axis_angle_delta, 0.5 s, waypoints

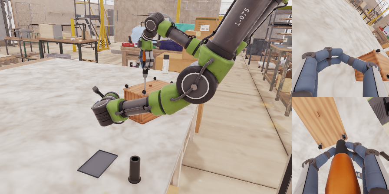R 643 -153 325, 0 0 -100, -89 46 -1, 19, tips 0 -18 144, 12 20 147, -12 17 146. L 701 130 190, 81 -40 -42, -17 -86 49, 0, tips 0 4 129, 12 -3 130, -12 -5 131. Base. Camera 69 776 565, 48 -80 -35, -85 -53 4

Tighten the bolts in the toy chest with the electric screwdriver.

right position: -0.1 0.1 -0.6; gripper: 0.4; thumb: 0.0 1.9 -0.8; index: 0.0 -1.9 -0.7; middle: 0.0 -1.6 -0.7
left position: 0.0 0.0 0.0; thumb: 0.0 0.0 0.0; index: 0.0 0.1 -0.1; middle: 0.0 0.1 0.0
base: 0.0 0.0 0.0
